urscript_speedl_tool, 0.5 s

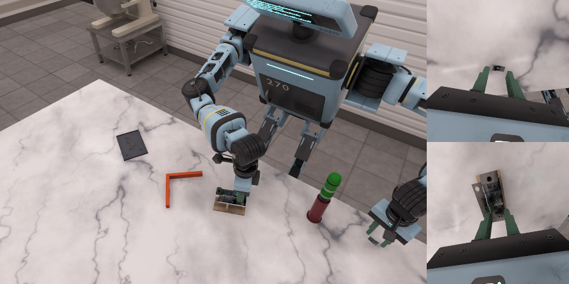R 95 728 486, 0 100 0, 19 0 98, 27. L 500 772 367, -1 100 0, -55 -1 83, 37. Base. Camera 798, 1 71 70, 100 -1 0

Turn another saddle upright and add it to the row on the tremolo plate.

speedl(in_tool([0.001, -0.002, 0.002, 0.00, 0.00, 0.00]), a=5) # right
rq_move(254) # right
speedl(in_tool([0.000, 0.000, 0.000, 0.00, 0.00, 0.00]), a=5) # left
rq_move(170) # left
set_base([0.000, 0.000, 0.000])
